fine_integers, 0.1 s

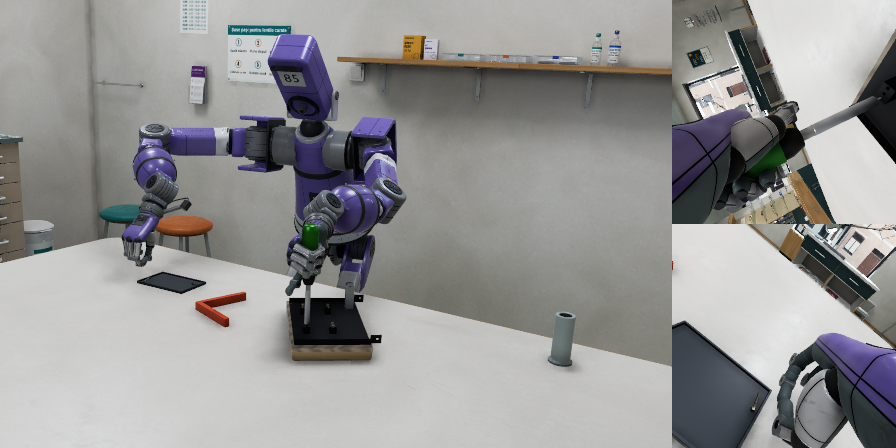R 588 -281 794, 6 0 -100, 100 -4 6, 0, tips 18 40 106, 22 50 108, 6 45 63, -10 44 55. L 840 312 925, 59 73 -33, -75 65 10, 0, tips 66 -95 79, 21 -31 72, 5 -28 60, -10 -25 54. Base. Camera 2004 725 1324, -92 -31 -23, -33 94 4
58752,-28096,79397,22331,21534,635,0,1780,4034,10591,2165,5036,10774,616,4507,6271,-987,4365,5537,84037,31171,92537,-7505,18205,6648,0,6570,-9522,7883,2110,-3083,7238,497,-2775,6044,-1044,-2529,5410,0,0,0

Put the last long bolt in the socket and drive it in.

58753,-28076,79418,22331,21531,644,0,1852,4561,10315,2092,4537,10453,619,4427,6333,-985,4303,5555,83934,31147,92084,-7511,18248,6641,0,6469,-9547,7984,2171,-3111,6609,511,-3157,5875,-1139,-2890,5054,2,-5,0
